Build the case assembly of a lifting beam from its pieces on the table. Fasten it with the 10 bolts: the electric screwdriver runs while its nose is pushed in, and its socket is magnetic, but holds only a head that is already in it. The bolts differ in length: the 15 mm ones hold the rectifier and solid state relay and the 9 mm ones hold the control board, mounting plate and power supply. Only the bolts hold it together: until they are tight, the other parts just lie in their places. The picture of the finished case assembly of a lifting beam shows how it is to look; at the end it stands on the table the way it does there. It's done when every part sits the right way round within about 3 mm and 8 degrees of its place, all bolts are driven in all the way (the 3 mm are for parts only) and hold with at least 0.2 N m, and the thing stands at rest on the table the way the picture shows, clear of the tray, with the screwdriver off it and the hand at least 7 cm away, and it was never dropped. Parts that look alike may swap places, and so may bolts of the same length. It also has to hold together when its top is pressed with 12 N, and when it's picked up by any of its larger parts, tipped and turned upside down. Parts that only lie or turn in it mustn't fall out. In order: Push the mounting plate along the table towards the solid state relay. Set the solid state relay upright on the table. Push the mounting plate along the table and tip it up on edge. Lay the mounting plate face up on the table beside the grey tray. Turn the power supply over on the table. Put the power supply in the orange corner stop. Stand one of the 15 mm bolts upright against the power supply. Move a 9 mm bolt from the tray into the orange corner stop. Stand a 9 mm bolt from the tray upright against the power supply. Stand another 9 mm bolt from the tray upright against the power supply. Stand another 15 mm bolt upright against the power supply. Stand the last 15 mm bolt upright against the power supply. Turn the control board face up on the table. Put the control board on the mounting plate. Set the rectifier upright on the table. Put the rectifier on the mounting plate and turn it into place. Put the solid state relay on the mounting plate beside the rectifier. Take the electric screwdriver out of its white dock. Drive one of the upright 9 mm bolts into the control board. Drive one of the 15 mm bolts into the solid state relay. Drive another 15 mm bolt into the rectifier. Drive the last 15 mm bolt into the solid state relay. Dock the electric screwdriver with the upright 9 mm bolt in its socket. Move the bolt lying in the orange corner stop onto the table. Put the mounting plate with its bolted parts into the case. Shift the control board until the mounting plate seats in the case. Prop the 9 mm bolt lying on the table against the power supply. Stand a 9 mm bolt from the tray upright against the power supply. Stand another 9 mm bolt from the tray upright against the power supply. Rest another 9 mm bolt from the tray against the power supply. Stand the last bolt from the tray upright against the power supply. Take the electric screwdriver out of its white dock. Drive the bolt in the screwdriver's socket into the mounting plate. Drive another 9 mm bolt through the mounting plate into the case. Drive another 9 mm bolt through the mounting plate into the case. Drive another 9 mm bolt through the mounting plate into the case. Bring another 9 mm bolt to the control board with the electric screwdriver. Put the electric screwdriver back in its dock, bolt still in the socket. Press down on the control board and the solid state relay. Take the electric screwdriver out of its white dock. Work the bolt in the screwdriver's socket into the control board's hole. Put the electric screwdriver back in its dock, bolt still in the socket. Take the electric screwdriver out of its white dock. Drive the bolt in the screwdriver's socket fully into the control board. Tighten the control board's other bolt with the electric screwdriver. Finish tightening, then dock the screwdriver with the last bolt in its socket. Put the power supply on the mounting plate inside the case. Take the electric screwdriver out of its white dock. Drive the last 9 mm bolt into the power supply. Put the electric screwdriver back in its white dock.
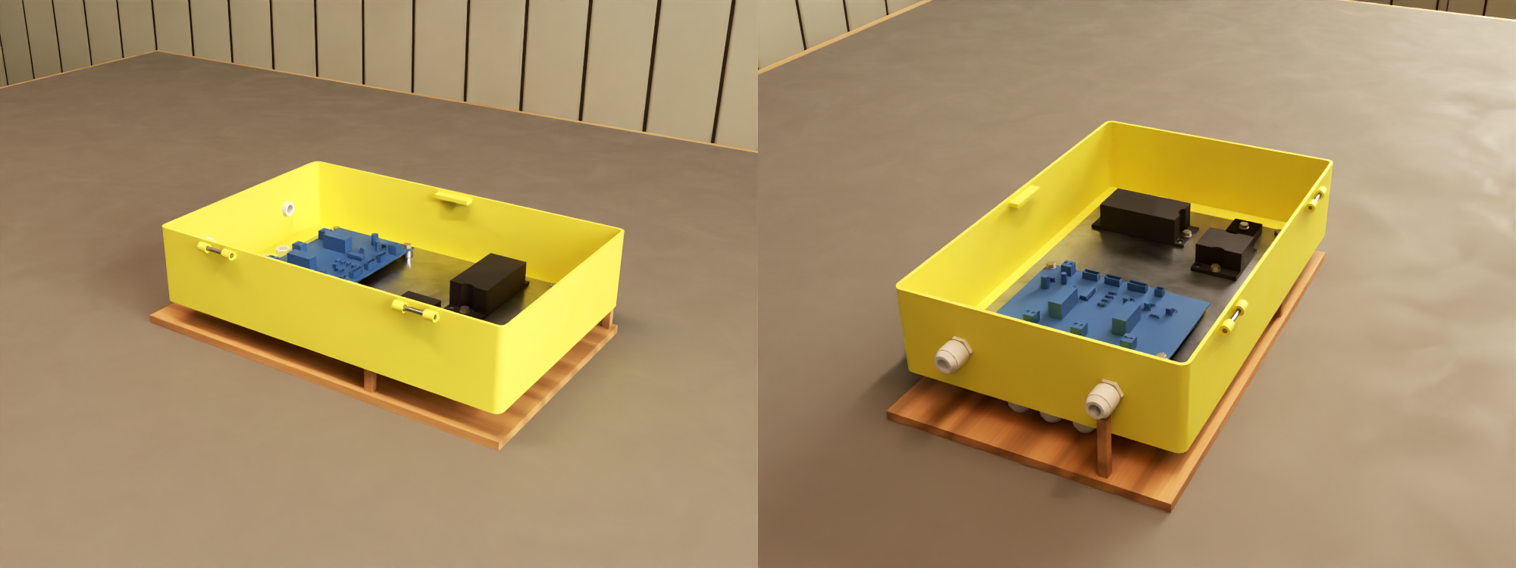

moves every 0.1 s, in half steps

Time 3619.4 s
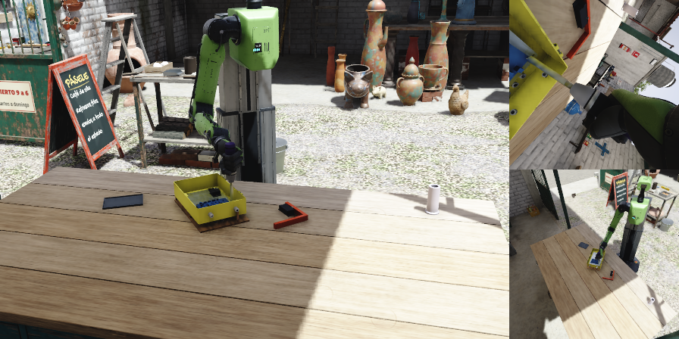C521 R470655655465510407593510466000t536563603i520535571m506534570r491531566e441639777

hold
hold
Rr499510486
hold
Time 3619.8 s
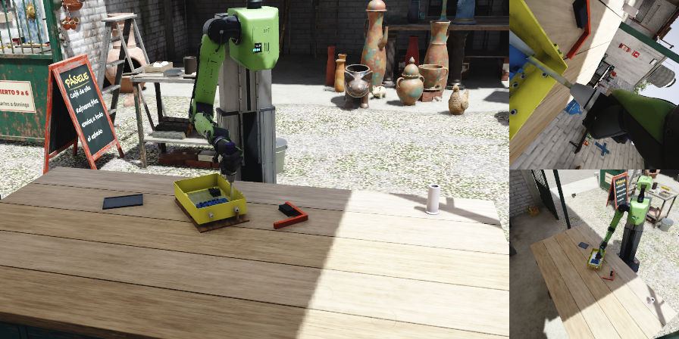C521 R470655655465510407593510466000t536563603i520535571m506534570r491530566e441639777

Rm499509489
hold
hold
hold
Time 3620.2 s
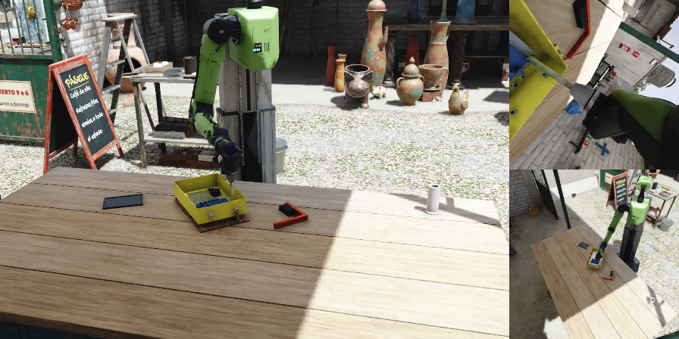C521 R470655655465510407593510466000t536563603i520535571m505534570r491530566e441639777

hold
hold
hold
Rr500511487
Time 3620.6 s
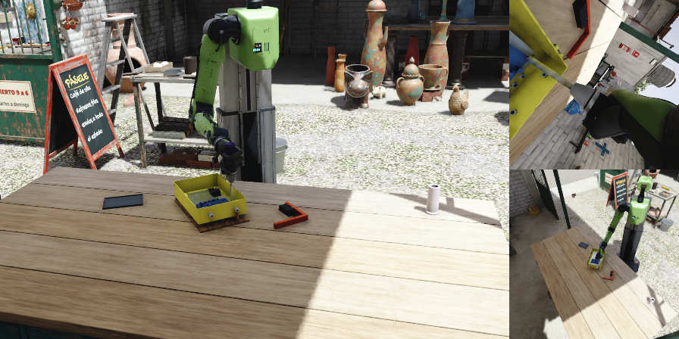C521 R470655655465510407593510466000t536563603i520535571m505534570r491530566e441639777

hold
Rm500510489
hold
hold
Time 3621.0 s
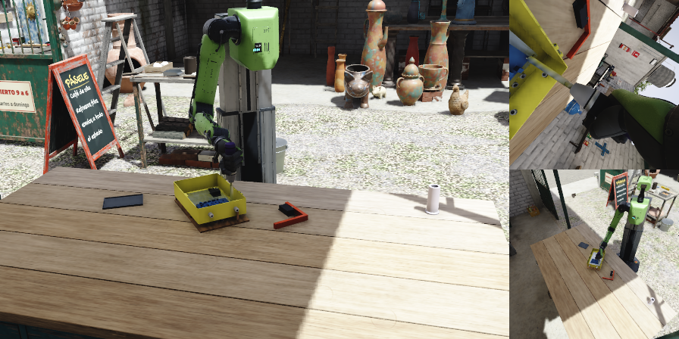C521 R470655655465510407593510466000t536563603i520535571m505534570r491530566e441639777

hold
hold
hold
hold
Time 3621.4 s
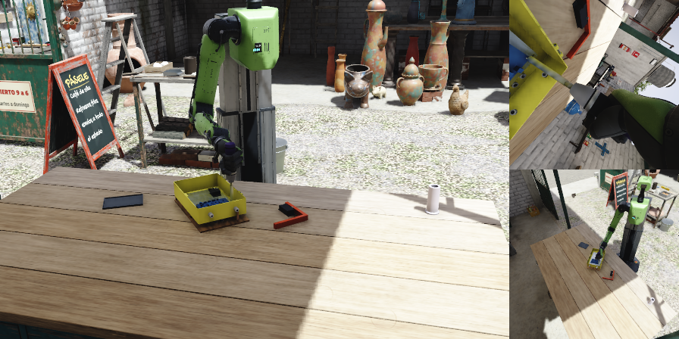C521 R470655655465510407593510466000t536563603i520535571m505534570r491530566e441639777

Rm501509489r499510487
hold
R501500502
R500500500
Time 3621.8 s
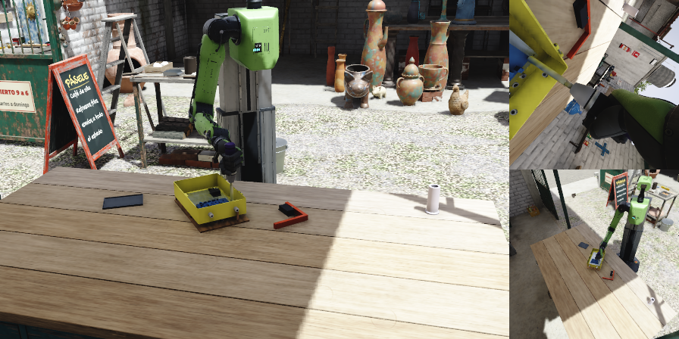C521 R470655655465510407593510466000t536563603i520535571m506534570r491530566e441639777

Rm500509489
hold
hold
R501498502
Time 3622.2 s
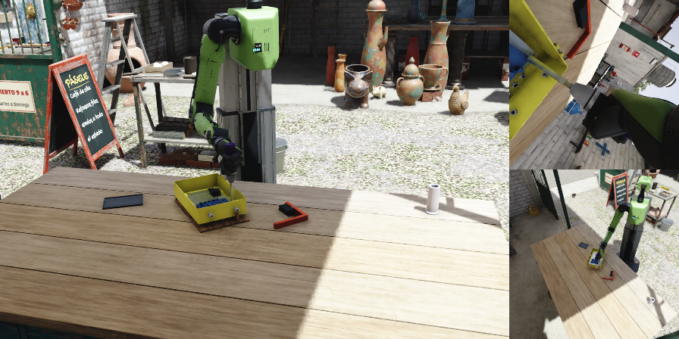C521 R470655655465510407593510466000t536563603i520535571m506534570r491530566e441639777

hold
Rm499509489
hold
Rr498511487
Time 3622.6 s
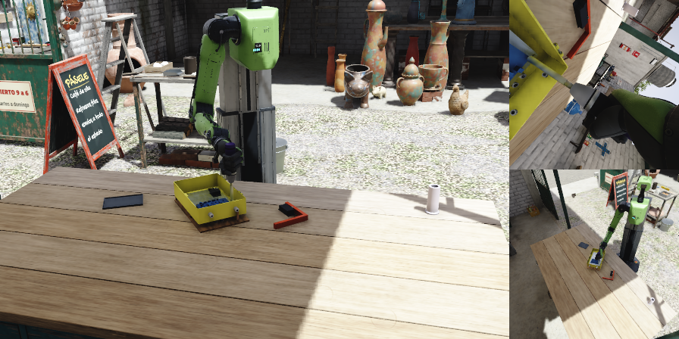C521 R470655655465510407593510466000t536563603i520535571m505534570r491530566e441639777

hold
hold
hold
Rm500509489
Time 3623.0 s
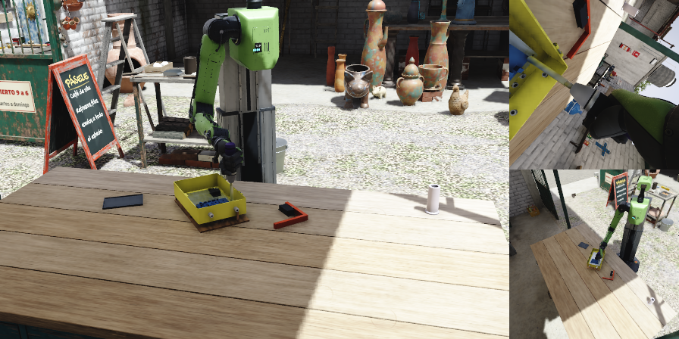C521 R470655655465510407593510466000t536563603i520535571m505534570r491530566e441639777

hold
Rr499511487
hold
hold
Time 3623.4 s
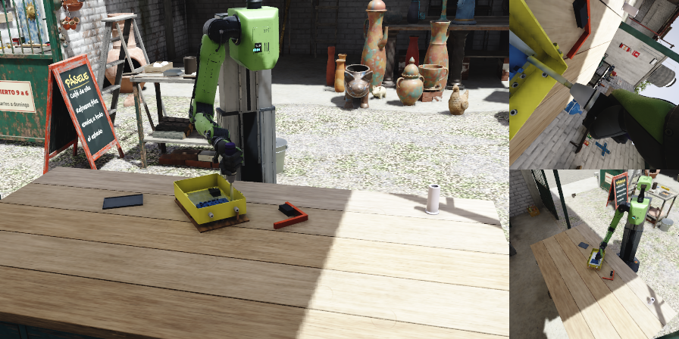C521 R470655655465510407593510466000t536563603i520535571m505534570r491530566e441639777

hold
Rr500511487
hold
hold
